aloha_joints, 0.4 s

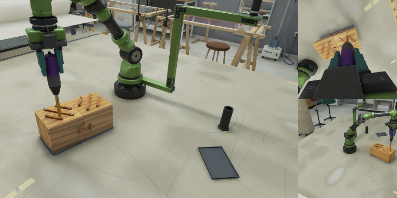R joints 20 35 47 58 -63 117 -85, 481 45 1061, 1 2 -100, 90 -43 0, 37. Camera 879 607 1348, -75 -42 -51, -52 85 6
[0.347, 0.603, 0.821, 1.013, -1.104, 2.050, -1.491, 0.39]

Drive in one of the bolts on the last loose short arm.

[0.351, 0.608, 0.832, 1.014, -1.111, 2.052, -1.635, 0.29]
